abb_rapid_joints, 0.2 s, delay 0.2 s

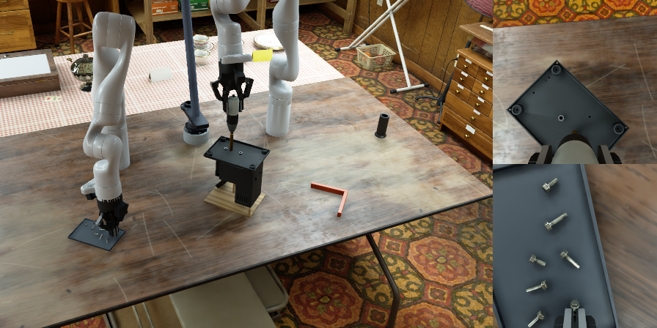R joints -3 38 18 117 -23 28 -111, 439 -431 32, 0 0 -100, -53 85 0, 2. L joints 52 13 -5 84 15 72 125, 378 -16 360, 29 -3 -96, -9 -100 1, 36. Camera 1738 -633 1211, -73 36 -58, 41 91 5
T_ROB_R: MoveAbsJ [-2.7,37.5,17.5,117.5,-23.1,28.3,-110.6], vmax, fine, tool0;
T_ROB_R: g_MoveTo 1.7;
T_ROB_L: MoveAbsJ [51.5,13.2,-5.5,84.3,15.1,72.1,125.2], vmax, fine, tool0;
T_ROB_L: g_MoveTo 36.2;

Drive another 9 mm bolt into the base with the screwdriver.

T_ROB_R: MoveAbsJ [-4.4,34.3,15.4,117.2,-21.2,31.9,-105.4], vmax, fine, tool0;
T_ROB_R: g_MoveTo 0.0;
T_ROB_L: MoveAbsJ [51.0,13.2,-5.9,80.1,14.8,76.1,127.9], vmax, fine, tool0;
T_ROB_L: g_MoveTo 0.3;
